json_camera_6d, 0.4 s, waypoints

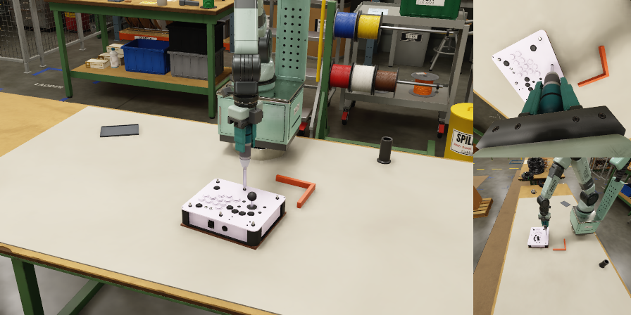R 24 -36 1462, 0 89 45, 66 -34 67, 33. Camera 829, 0 -89 -45
{"arm": {"position": [0.024, -0.036, 1.462], "rotation": [-0.749, -0.302, 0.590, 0.663, -0.336, 0.669], "gripper": 0.033}}

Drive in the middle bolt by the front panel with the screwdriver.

{"arm": {"position": [0.026, -0.032, 1.465], "rotation": [-0.749, -0.300, 0.591, 0.663, -0.335, 0.669], "gripper": 0.000}}
